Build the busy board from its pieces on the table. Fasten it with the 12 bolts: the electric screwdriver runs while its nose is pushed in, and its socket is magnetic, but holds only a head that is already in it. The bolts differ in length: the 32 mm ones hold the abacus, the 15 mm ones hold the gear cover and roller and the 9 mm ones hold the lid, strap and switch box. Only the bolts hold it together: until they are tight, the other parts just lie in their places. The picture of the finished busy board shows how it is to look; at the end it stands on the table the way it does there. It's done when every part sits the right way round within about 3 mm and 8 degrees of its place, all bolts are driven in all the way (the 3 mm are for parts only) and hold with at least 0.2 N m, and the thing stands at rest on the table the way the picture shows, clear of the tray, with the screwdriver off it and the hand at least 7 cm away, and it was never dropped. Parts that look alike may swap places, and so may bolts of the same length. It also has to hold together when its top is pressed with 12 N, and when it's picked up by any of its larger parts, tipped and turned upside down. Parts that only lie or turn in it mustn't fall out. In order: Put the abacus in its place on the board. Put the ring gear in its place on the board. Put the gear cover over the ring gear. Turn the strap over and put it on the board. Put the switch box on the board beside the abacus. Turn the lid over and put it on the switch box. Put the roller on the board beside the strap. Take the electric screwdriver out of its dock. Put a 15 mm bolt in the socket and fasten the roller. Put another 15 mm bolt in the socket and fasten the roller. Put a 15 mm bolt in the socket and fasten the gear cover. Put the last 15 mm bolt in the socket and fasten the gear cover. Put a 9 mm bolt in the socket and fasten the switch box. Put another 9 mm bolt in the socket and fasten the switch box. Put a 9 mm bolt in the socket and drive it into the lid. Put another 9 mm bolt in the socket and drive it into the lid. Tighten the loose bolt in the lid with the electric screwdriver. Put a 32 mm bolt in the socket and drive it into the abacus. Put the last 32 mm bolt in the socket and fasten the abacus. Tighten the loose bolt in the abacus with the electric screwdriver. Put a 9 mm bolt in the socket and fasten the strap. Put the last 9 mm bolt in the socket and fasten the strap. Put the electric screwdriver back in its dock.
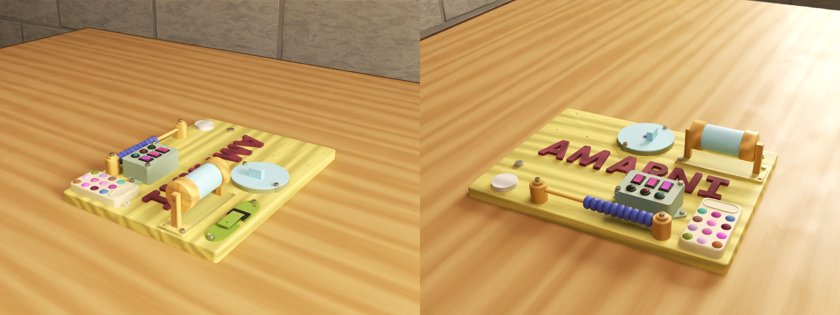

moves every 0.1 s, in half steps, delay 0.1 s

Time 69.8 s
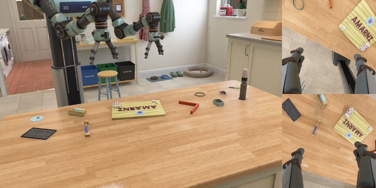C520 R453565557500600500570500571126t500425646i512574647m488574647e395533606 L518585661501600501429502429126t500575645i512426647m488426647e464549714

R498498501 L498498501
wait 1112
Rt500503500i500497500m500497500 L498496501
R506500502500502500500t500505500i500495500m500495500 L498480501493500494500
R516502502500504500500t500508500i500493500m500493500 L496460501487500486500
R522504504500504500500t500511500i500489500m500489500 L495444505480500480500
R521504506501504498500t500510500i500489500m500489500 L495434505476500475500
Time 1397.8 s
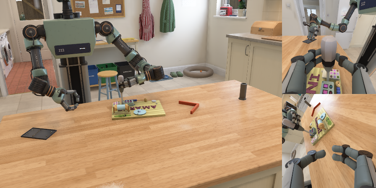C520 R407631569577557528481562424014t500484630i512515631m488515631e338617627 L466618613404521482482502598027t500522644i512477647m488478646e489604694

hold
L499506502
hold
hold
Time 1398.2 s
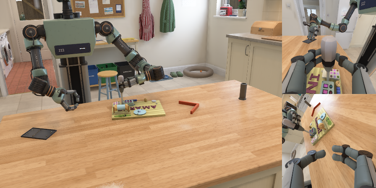C520 R407631569577557528481562424014t500484630i512515631m488515631e338617627 L466619613404521482482502598027t500522644i512477647m488478646e489604694

hold
hold
hold
hold
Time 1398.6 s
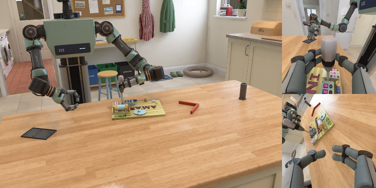C520 R407631569577557528481562424014t500484630i512515631m488515631e338617627 L467619613404521482482502598027t500522644i512477647m488478646e489604694

L498506501
hold
hold
hold
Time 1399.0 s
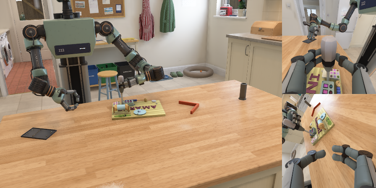C520 R407631569577557528481562424014t500484630i512515631m488515631e338617627 L466619613404521482482502598027t500522644i512477647m488478646e489604694

hold
hold
hold
hold
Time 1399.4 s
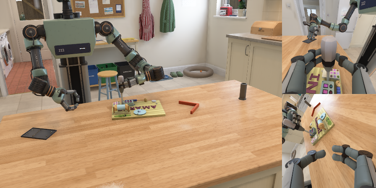C520 R407631569577557528481562424014t500484630i512515631m488515631e338617627 L466619613404521482482502598027t500522644i512477647m488478646e489604694

hold
L497506503
hold
L499504502t500467483i500524491m500522492
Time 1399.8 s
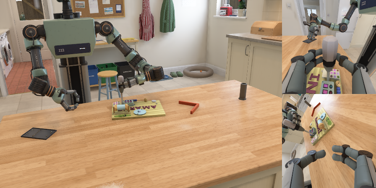C520 R407631569577557528481562424014t500484630i512515631m488515631e338617627 L466619613404520481481502598027t500523645i512478646m488479645e489604694

Lm500523491
Li500525490
Lm500525490
Lt500469484
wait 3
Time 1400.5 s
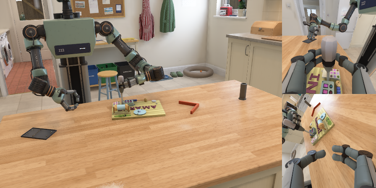C520 R407631569577557528481562424014t500484630i512515631m488515631e338617627 L466619613404521482482502598027t500522644i512477646m488478646e488604694

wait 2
L499504504500498500500
L499500504500494500500
L497496503501490498500
L497496503501490498500
L499496504500490500500
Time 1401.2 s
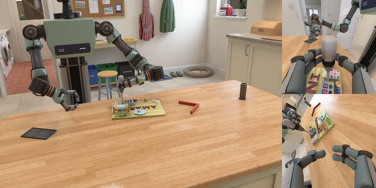C520 R407631569577557528481562424014t500484630i512515631m488515631e338617627 L466618613405521478478502597027t500522644i512477646m488478646e490603697

L499498504500490500500
L498496501500496500500
L498496501500504500500
L498496499500508500500
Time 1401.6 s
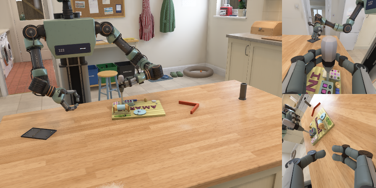C520 R407631569577557528481562424014t500484630i512515631m488515631e338617627 L466618613406521472472502596027t500522644i512477646m488478646e491602702

L498496499500508500500
hold
L497494503500498500500
L497494503498492499500
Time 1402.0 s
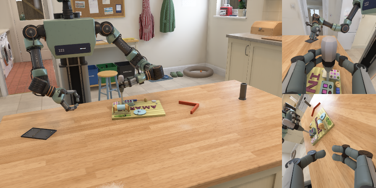C520 R407631569577557528481562424014t500484630i512515631m488515631e338617627 L467618613405521477477502597027t500522644i512477646m488478646e490603698

L497494503498492499500
hold
L498494501500502500500
L498494499500506500500
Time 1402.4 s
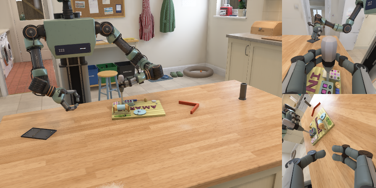C520 R407631569577557528481562424014t500484630i512515631m488515631e338617627 L466618613406520473473502596027t500522644i512477646m488478646e491602701

L498496499500508500500
hold
L498496501500498500500
L497494503501492498500
